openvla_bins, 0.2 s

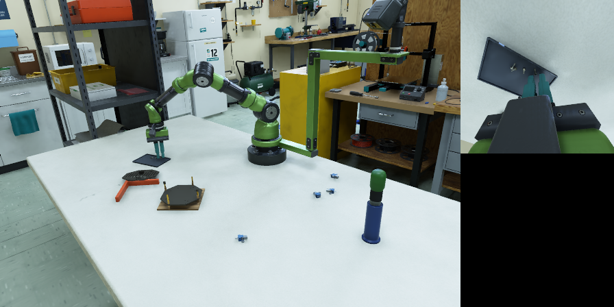R -317 6 1505, 6 92 38, 98 -13 17, 10. Camera 590, -6 -92 -38

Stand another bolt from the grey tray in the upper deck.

128 130 129 128 128 128 28
